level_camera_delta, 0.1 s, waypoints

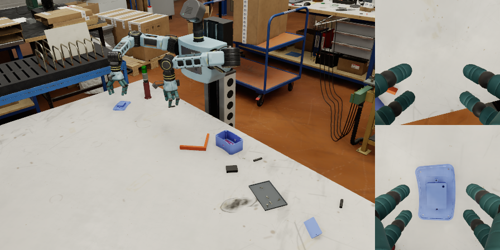R -484 828 1844, -4 98 -19, -97 0 24, 67, tips 18 -41 131, 19 42 131, -19 42 131, -19 -42 131. L -128 762 1526, 0 100 0, -29 0 96, 54, tips 19 35 117, 19 -35 118, -19 -35 117, -19 35 117. Base. Camera 929, -3 51 86, 100 6 0

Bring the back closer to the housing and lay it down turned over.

R502517504508500498493t500502500i500498500m500498500r500502500 L500500499501500500501t500500499i500500499m500500500 B501501500
